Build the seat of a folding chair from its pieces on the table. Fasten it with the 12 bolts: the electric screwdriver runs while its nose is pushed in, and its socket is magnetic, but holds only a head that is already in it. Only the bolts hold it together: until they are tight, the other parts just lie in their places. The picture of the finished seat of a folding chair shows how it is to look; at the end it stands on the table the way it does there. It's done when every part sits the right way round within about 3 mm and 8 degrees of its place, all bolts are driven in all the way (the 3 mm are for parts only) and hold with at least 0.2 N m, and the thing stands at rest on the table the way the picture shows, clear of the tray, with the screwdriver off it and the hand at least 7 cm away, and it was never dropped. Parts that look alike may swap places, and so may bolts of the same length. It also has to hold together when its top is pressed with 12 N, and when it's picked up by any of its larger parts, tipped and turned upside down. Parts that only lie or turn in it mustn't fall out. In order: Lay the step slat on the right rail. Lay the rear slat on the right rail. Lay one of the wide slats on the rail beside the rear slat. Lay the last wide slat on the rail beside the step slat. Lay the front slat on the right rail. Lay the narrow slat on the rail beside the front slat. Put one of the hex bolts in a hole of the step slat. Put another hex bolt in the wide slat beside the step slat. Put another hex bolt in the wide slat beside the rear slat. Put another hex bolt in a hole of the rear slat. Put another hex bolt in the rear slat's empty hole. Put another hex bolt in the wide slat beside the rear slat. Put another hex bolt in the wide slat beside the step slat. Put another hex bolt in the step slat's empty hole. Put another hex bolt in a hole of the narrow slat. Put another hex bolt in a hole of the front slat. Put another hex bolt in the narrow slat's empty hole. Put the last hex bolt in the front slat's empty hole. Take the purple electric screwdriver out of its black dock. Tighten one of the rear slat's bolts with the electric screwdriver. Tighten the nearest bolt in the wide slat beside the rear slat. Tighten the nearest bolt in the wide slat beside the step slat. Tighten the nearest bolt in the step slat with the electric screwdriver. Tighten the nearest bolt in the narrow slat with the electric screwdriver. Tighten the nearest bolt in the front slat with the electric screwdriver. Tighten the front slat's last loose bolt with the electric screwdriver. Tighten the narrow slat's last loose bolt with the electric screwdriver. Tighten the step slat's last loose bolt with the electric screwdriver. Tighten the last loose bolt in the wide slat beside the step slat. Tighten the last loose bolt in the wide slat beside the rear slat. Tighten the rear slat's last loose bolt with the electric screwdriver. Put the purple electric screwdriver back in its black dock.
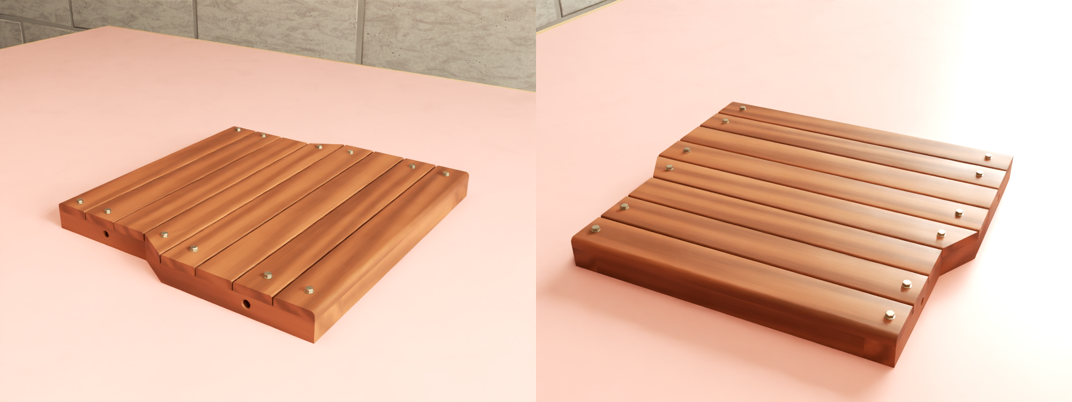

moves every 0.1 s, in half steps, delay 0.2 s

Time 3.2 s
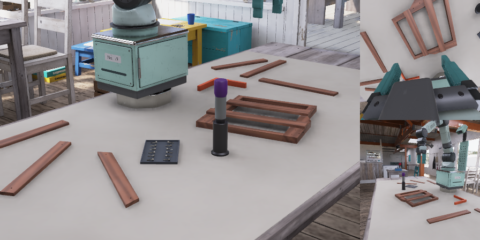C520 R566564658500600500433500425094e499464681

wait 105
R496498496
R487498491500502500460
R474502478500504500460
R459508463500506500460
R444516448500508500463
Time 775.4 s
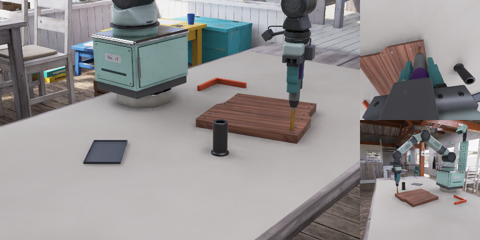C520 R577606603501600499454500411035e523501644

hold
R498510502
hold
hold
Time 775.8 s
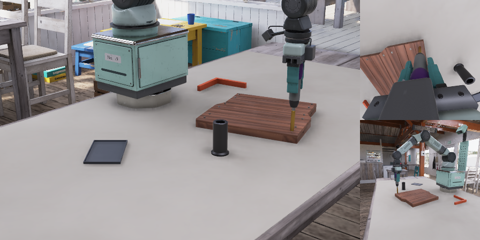C520 R577606603501600499454500411035e524501644

R500508500
hold
hold
hold
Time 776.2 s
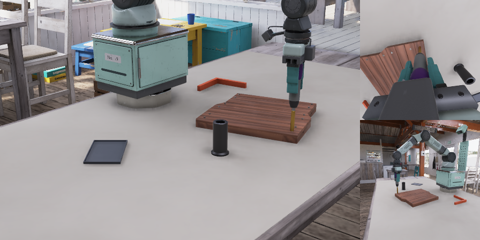C520 R577606603501600499454500411035e524501644

R498510502
hold
hold
R500508500
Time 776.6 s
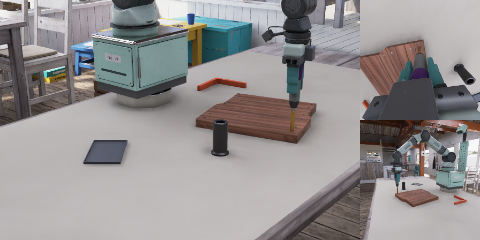C520 R577607603501600499454500411035e524501644

hold
hold
hold
hold
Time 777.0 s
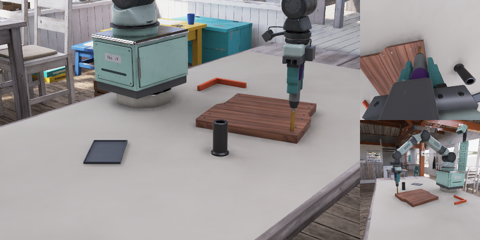C520 R577607603501600499454500411035e524501644

R500510502
hold
hold
hold
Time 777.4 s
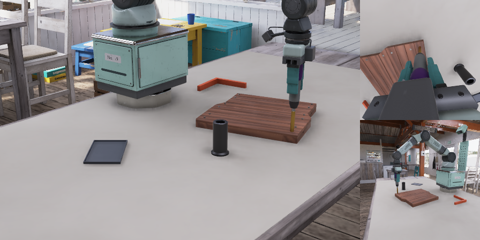C520 R577607603501600499454500411035e524501644

hold
hold
hold
hold
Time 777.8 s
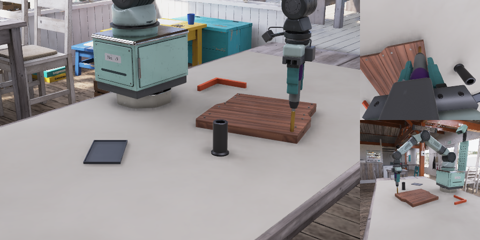C520 R577607603501600499454500411035e524501644

hold
hold
hold
hold
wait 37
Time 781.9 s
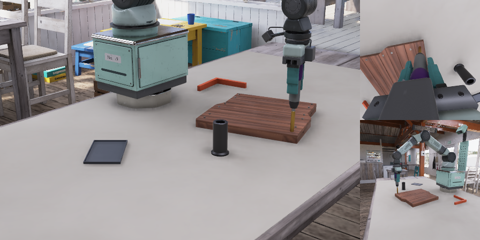C520 R577607603500600499454499411035e524501644

hold
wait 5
R498502500500498498500
R498498500500494498500
R500494500500492500500
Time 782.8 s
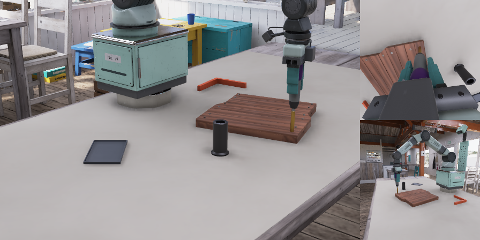C520 R577607603501600499454499411035e524501644

R500492502500494500500
R500484500
R498476500
hold
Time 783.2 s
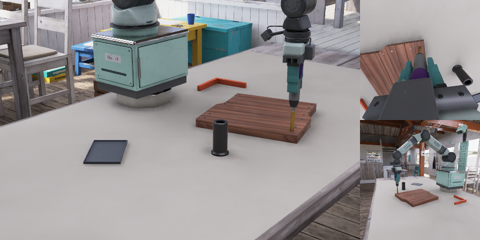C520 R577606603501600499458500409035e523500644

R500494500
hold
hold
hold
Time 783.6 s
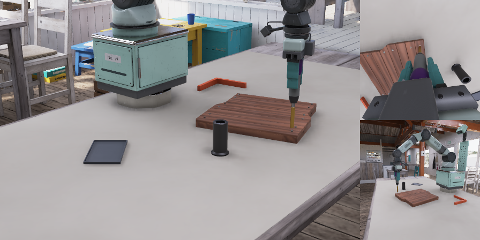C520 R577603603501600499458500409035e522499644

hold
R498498500
R492494497500498500500
R481488489
R463480483
R444474478500498500500
R430468473
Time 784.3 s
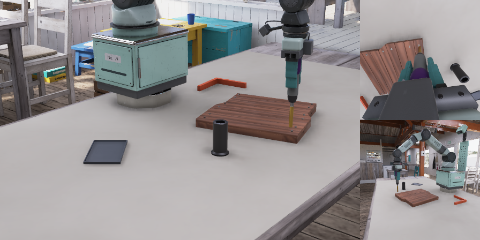C520 R575602602501600499458500409035e521498644

R421464468500496502500
R421466468
R417468468500496500500
R413468466500496500500
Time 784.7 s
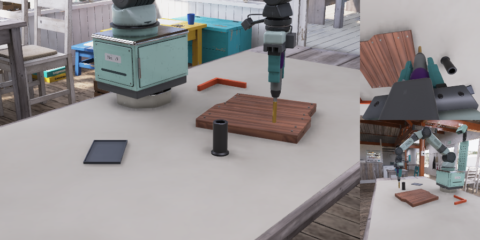C520 R561596596501600499460500408035e512490642

R413468464
R413472466502496502500
R418476470
R428482475500496500500
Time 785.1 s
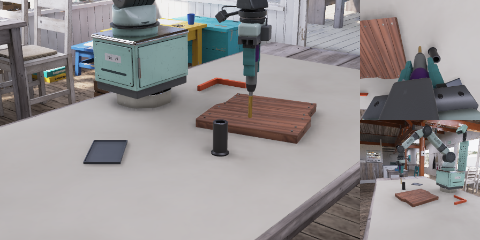C520 R543590589501600499462500407035e500484641

R447490482
R463496489
R482500495
hold
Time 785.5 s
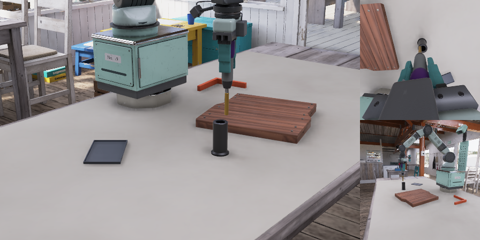C520 R528586583501600500465500406035e491480639

hold
hold
hold
hold
hold
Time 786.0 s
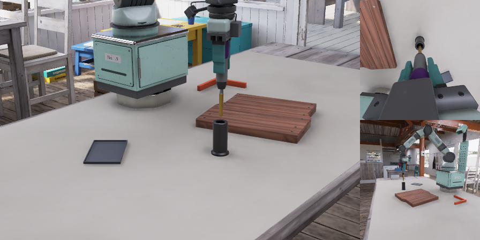C520 R526586582501600500465500406035e490480639

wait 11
R500504500
R500512500
R498524500
R496532500
R496540500
R500546500
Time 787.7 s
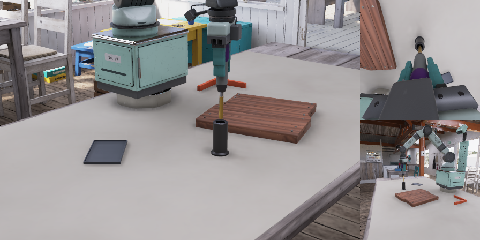C520 R526589582501600500465500406035e491481638

R500550500
R500548500
R500548500
R500548500
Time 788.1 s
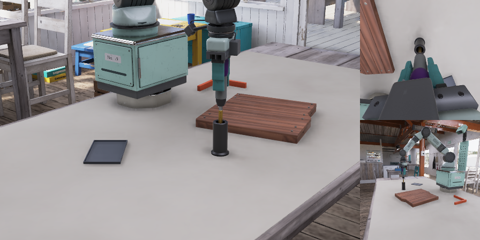C520 R525599582501600500465500406035e493486634

R500536500
R500526500
hold
R500502500
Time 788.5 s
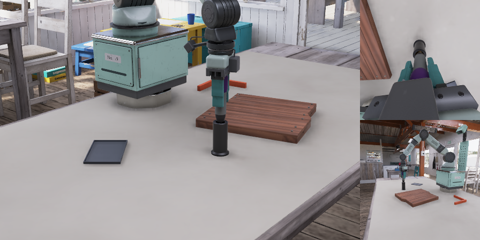C520 R525609582501600500465500406035e495491630

R500498500498500500500
hold
hold
hold
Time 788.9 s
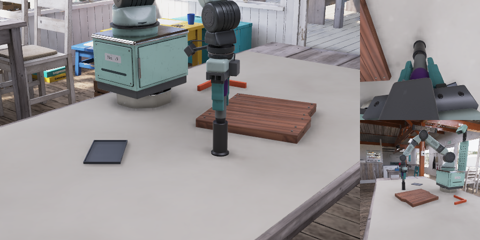C520 R525611582501600500465500406035e496492630

hold
R502498500500500498500
hold
R502500500
R500502498500500500500
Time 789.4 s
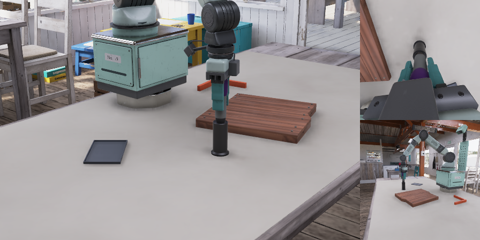C520 R525611583501600499465500406035e495492630

R500502498
R500498500
hold
hold
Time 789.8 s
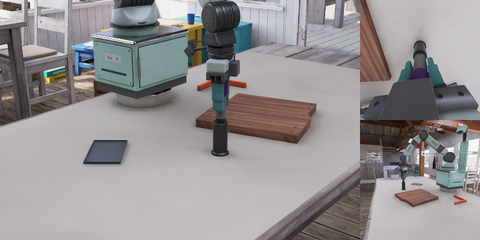C520 R525611583501600500465500406035e495492629

hold
hold
hold
R500500498500500500523
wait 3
R500500500
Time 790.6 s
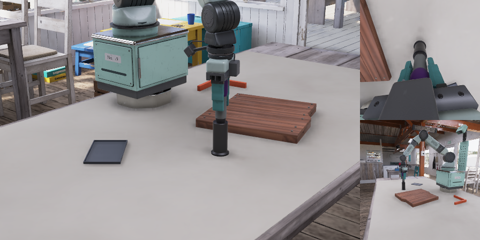C520 R525611583501600500465500406036e495492629

hold
hold
R500494500
R500486500
R500470500
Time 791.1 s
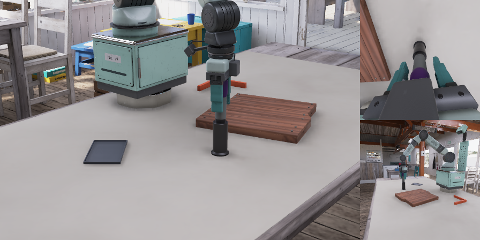C520 R525611582501600499465500406058e495492630

R500456500
R500444498
R498440500
R498436500
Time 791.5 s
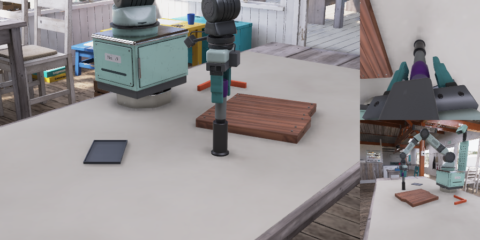C520 R525605582501600499465500406058e494488632

R500438502
R500442502
R500452502
R500466500
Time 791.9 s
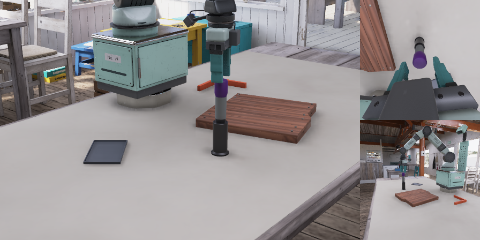C520 R525590582501600499465500406058e491482637

R502480500
R502490498
hold
hold
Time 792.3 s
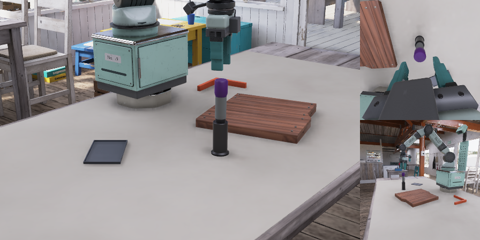C520 R525584583501600499465500406058e489479640

hold
hold
hold
hold
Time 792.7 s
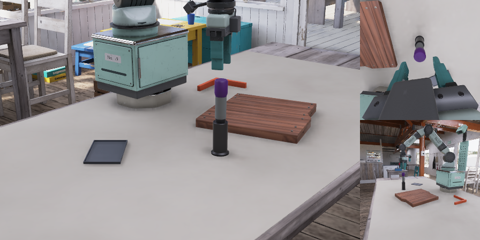C520 R525583582501600499465500406058e489479640

hold
hold
hold
hold
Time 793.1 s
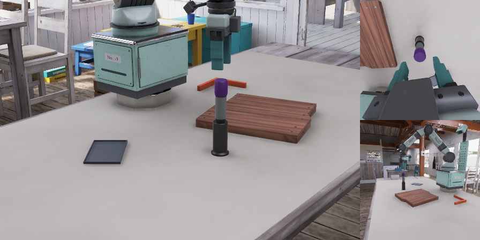C520 R525583582501600499465500406058e489479640

done
